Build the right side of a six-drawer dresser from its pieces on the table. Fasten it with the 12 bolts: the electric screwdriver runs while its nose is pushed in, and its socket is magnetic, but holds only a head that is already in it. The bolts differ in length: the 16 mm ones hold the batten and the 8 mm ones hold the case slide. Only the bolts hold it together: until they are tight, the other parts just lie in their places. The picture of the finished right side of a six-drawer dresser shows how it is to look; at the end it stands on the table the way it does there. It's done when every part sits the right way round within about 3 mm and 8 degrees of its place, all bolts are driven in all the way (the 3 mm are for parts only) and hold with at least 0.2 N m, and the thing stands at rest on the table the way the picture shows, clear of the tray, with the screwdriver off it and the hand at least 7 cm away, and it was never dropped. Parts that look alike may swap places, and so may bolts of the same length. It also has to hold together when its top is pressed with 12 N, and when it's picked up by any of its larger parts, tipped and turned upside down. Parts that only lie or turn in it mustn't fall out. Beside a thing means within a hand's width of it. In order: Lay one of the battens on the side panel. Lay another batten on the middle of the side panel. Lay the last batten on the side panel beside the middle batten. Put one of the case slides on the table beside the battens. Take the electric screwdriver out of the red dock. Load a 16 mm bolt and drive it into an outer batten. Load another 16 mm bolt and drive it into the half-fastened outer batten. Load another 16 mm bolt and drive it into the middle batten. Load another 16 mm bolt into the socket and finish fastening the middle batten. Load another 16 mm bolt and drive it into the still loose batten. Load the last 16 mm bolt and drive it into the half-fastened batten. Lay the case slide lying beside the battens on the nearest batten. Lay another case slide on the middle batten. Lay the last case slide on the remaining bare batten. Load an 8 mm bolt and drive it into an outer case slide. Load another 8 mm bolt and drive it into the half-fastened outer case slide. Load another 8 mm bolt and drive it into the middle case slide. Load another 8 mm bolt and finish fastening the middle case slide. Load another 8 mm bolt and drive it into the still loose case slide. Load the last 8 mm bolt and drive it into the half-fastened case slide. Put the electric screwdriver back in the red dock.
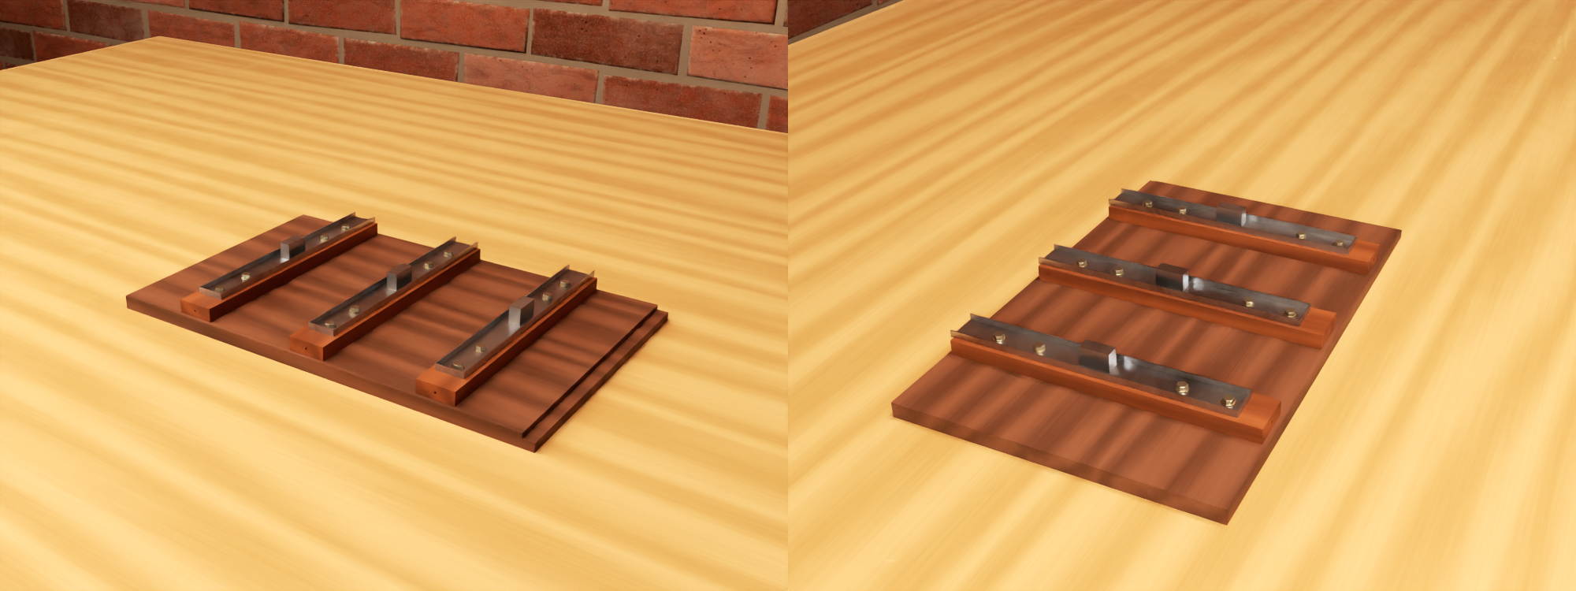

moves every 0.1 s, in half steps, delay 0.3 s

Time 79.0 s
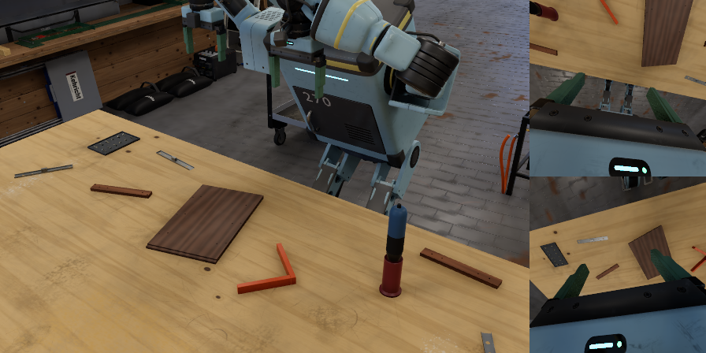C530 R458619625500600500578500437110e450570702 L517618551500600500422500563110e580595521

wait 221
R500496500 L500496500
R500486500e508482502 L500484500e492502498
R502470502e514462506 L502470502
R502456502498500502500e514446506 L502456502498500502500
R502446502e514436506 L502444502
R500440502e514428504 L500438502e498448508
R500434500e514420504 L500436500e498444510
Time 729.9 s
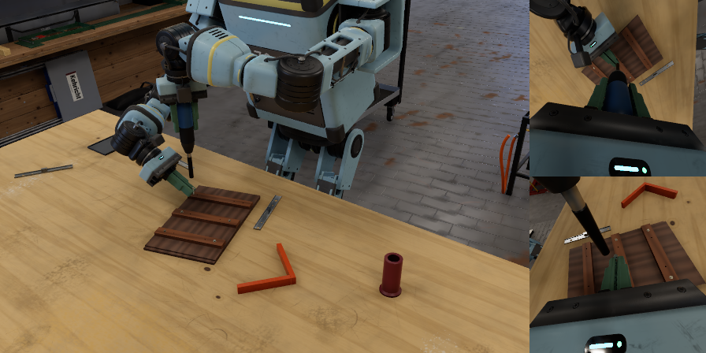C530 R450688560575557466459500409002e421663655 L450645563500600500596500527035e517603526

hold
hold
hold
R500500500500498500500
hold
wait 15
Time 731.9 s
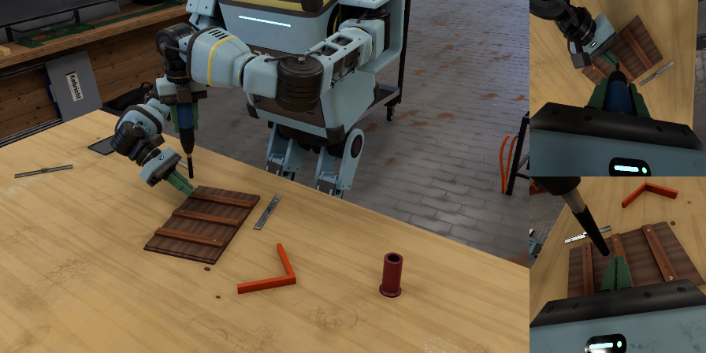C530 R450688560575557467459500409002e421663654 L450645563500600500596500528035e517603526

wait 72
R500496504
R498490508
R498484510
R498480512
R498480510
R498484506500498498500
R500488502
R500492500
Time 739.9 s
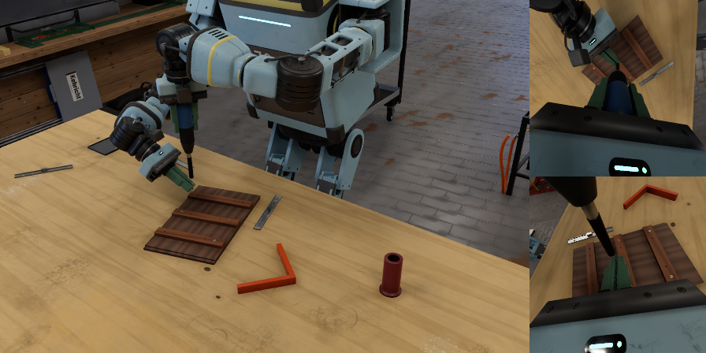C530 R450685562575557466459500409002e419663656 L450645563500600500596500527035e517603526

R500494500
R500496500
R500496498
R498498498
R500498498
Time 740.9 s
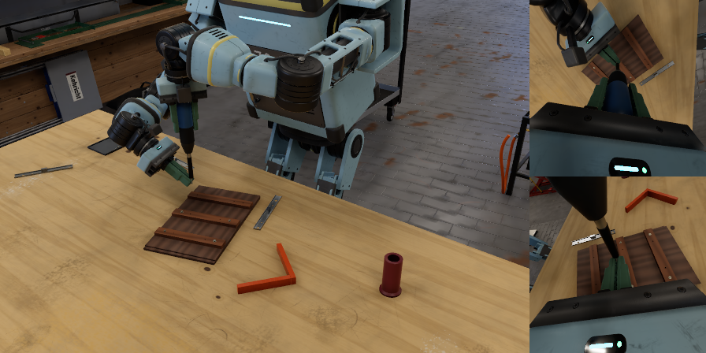C530 R450682562576556467460500408002e418662656 L450645562500600500596500528035e517603526

R496498502e506504500
R496498500
R498498498
R500500496
L500500500498480498500
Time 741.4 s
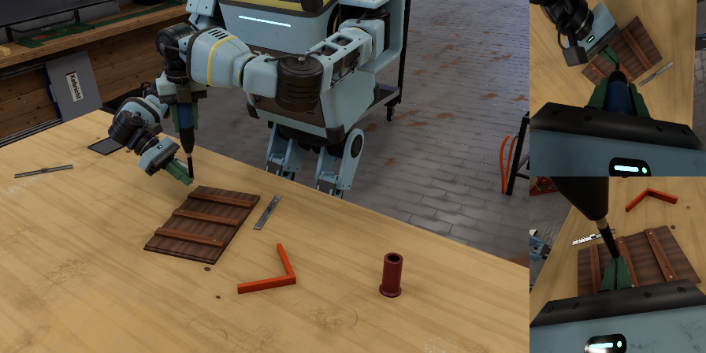C530 R449682563576557467460500408002e419663656 L450645563500600501596500527035e517603526

R502498502 L500500500500454498500
L500498502500440500500
L498498500500436500500e498498500
L498498500500436500500
L498498500500436500500
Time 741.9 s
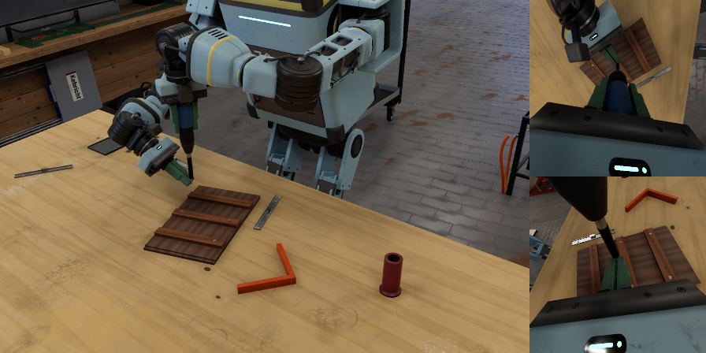C530 R450682563576557467460500408002e419663656 L450645563500600501588499548035e517604526

L498498500498436500500
L498498500500434500500
L498500500500436500500
L500498500500438500500e504480498
L500496500500456502500e506470494
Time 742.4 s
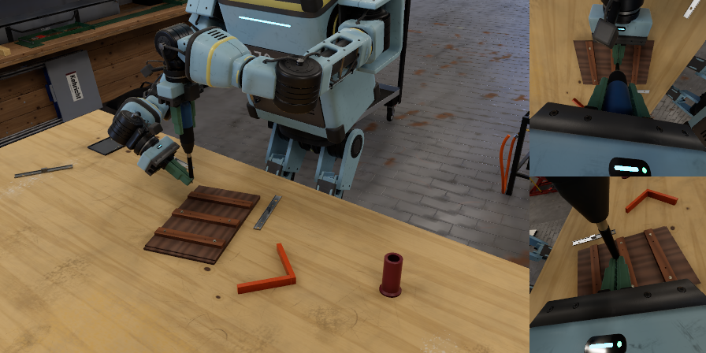C530 R450682563576556467460500408000e419663656 L450645563501600500544500590035e516604527

L500496498502480502500
L500500500
hold
hold
hold
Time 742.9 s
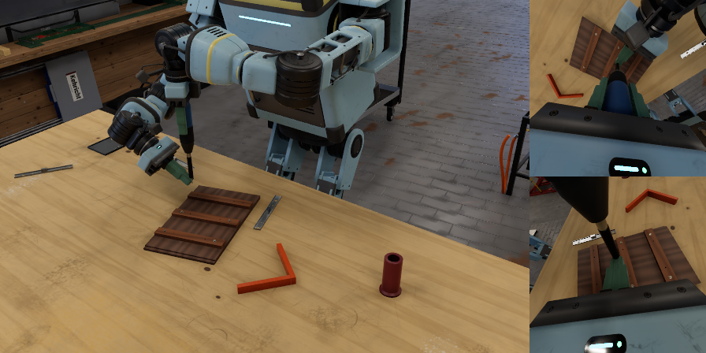C530 R450682563576556467460500408000e419663656 L450645562500600500506500600035e517601526

hold
hold
hold
hold
hold
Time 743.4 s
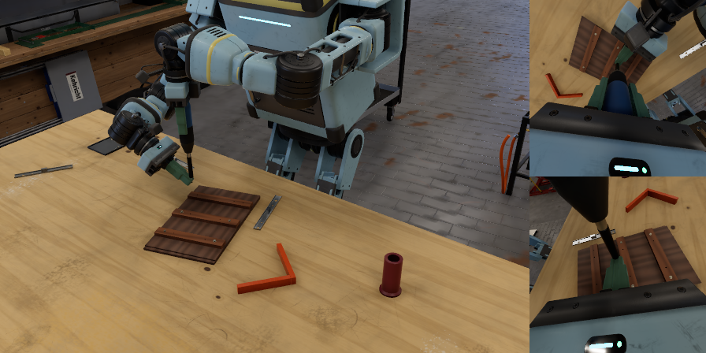C530 R450682563576557467460500408000e419663656 L449645562500600500507500600035e517601526

hold
hold
hold
L500500500
L500498500
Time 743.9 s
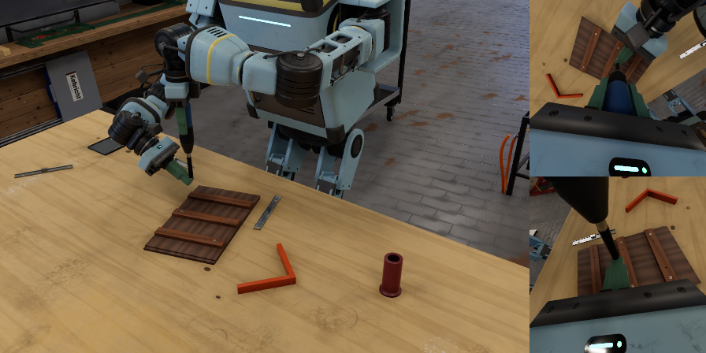C530 R450682563576557467460500408000e419663656 L449645562500600501507499600035e517601526

hold
hold
hold
hold
L500500500
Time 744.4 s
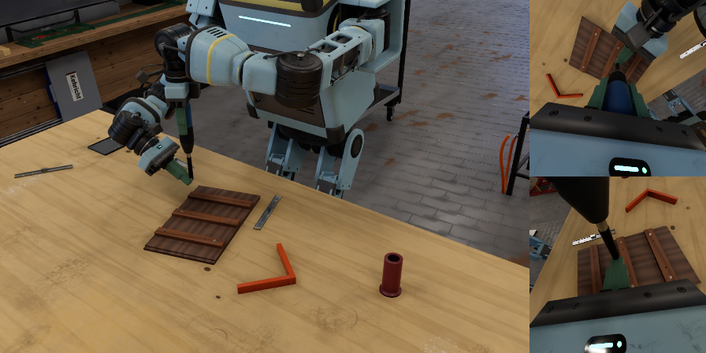C530 R450682563576557467460500408000e419663656 L449645562500600500507500600035e517601526

L500498500
hold
hold
hold
hold
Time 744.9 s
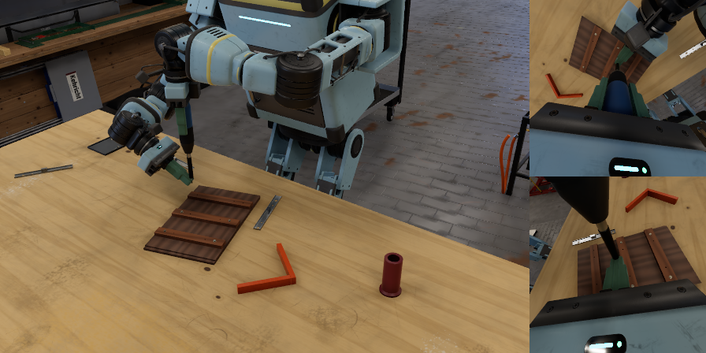C530 R450682563576557467460500408000e419663656 L449645562500600501507499600035e517601526

hold
hold
hold
L500500500
L500498500
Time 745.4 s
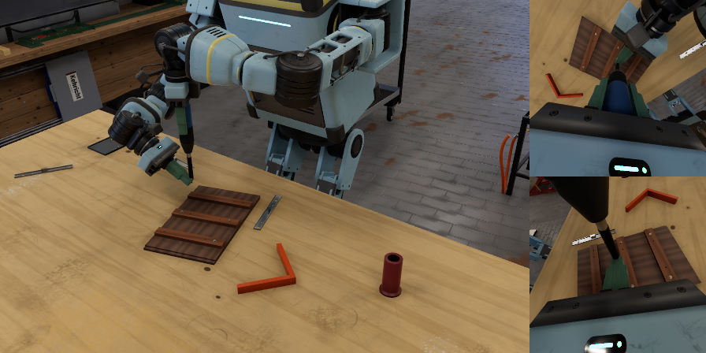C530 R450682563576557467460500408000e419663656 L449645562500600500507500600035e517601526

hold
hold
hold
hold
hold
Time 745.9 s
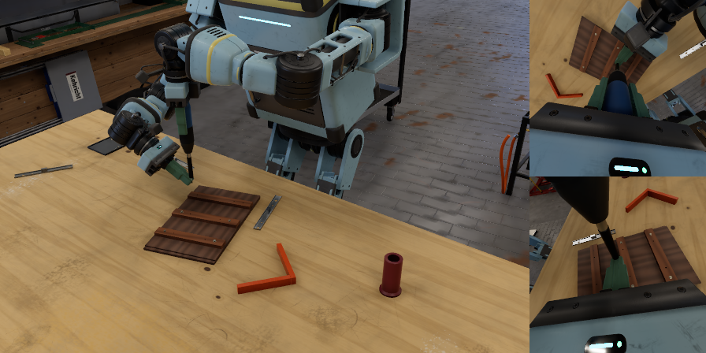C530 R450682563576557467460500408000e419663656 L449645562500600500507500600035e517601526

hold
hold
hold
hold
hold
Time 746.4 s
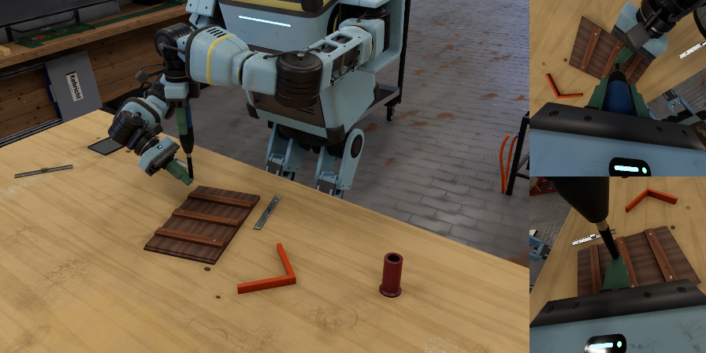C530 R450682563576557467460500408000e419663656 L449645562500600500507500600035e516601526

R500498500
R500496500 L500498500500502500500
L502500500500516500500
R500500500500500500514 L502500500500532500500
R500500500500500500509 L502500502500528500500
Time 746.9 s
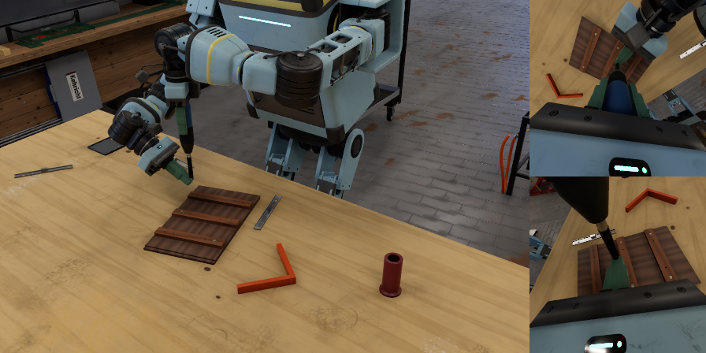C530 R450682563576557467460500408000e419663656 L449645562500600500507500600035e517601526

L500498502500512500500
hold
hold
hold
L500498500
